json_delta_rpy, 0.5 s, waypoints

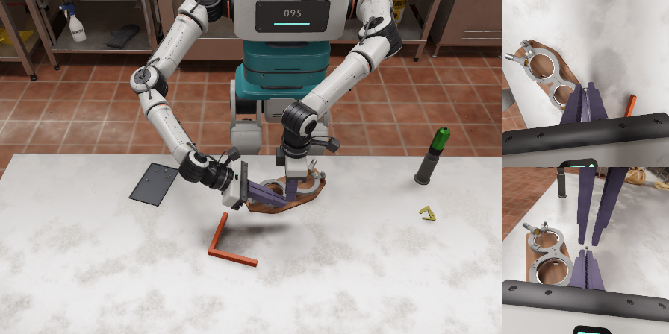R 557 -42 80, 2 85 -53, 100 -3 0, 2. L 558 -18 115, 0 0 -100, 100 -2 0, 14. Base. Camera 1245 -138 984, -67 2 -74, 2 100 0

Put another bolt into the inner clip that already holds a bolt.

{"right": {"grip": 0.00}, "left": {"position": {"x": -0.7, "y": -0.3, "z": -12.2}}, "base": {"forward": -0.1, "left": 0.0, "turn_left": 0.0}}
